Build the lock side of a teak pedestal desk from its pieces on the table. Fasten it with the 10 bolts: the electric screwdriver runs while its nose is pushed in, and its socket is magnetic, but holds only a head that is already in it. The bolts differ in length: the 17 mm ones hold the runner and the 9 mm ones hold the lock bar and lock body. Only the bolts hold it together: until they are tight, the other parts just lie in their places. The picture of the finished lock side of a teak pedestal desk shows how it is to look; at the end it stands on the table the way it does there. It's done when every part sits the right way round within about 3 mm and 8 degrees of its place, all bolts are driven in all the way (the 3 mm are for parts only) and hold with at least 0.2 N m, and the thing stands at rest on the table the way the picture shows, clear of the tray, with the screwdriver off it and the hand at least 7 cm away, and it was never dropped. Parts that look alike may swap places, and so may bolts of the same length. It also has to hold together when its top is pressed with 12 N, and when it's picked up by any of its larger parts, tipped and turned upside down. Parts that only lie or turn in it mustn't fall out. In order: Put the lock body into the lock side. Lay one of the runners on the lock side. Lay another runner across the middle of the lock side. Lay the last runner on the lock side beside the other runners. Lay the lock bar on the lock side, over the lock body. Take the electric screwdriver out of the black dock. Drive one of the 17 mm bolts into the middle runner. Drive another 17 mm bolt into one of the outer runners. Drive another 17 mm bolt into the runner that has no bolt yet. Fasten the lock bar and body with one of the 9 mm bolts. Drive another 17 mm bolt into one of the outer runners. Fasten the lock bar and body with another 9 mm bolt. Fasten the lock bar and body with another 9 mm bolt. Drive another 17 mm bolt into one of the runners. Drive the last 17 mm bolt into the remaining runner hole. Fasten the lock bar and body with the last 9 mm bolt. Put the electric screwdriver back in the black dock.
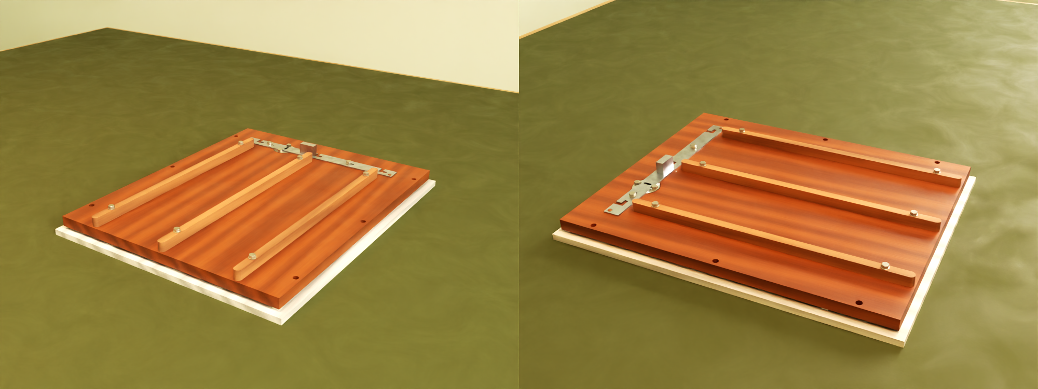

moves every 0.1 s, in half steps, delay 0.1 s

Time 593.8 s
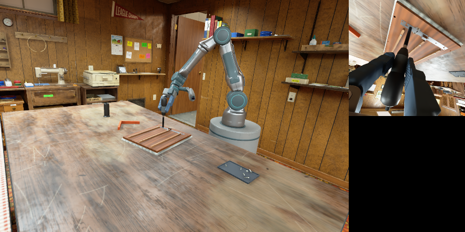C517 R491582543472572437592501461030e571465574

hold
hold
R503504499
hold
hold
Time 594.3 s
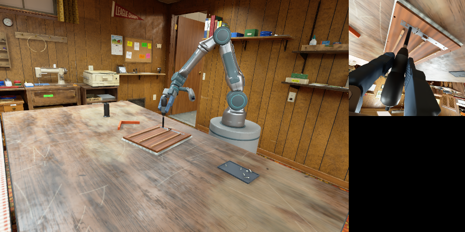C517 R491582543473572437592501461030e571465574

R501504498
hold
R501502498
hold
hold
R503504499
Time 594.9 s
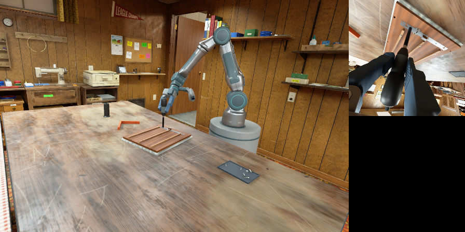C517 R491583543473573437592500461030e571465574

hold
hold
hold
hold
hold
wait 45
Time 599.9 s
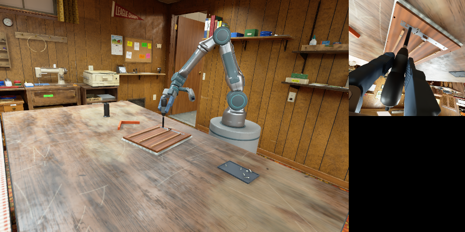C517 R491583543473573437592500461030e571465574

hold
hold
hold
R503492499
R501474498
R505454496501500503500
